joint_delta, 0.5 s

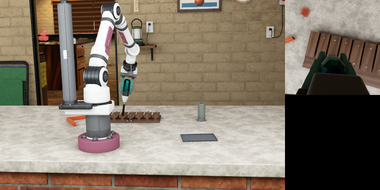R joints 15 25 110 26 36 -60, 452 -48 152, 37 21 -91, 16 -97 -17, 34. Camera -1460 -347 487, 98 11 -18, 11 -99 -2

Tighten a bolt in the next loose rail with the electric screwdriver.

R590558448572628336466
